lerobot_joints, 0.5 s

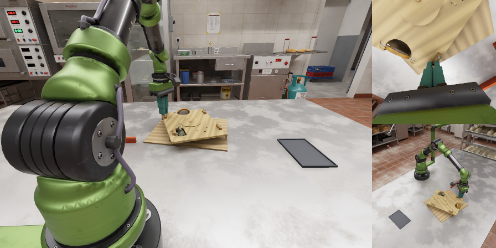R joints 11 44 10 80 -27 67 -73, 504 -47 58, 0 0 -100, -81 58 0, 6. Camera -174 -122 314, 90 -2 -43, -3 -100 -1
{"j1.pos": 11.4, "j2.pos": 43.5, "j3.pos": 9.6, "j4.pos": 80.1, "j5.pos": -26.5, "j6.pos": 67.1, "j7.pos": -72.7, "grip.pos": 7}

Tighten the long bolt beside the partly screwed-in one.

{"j1.pos": 5.9, "j2.pos": 43.5, "j3.pos": 0.1, "j4.pos": 79.4, "j5.pos": -18.4, "j6.pos": 67.0, "j7.pos": -34.6, "grip.pos": 7}
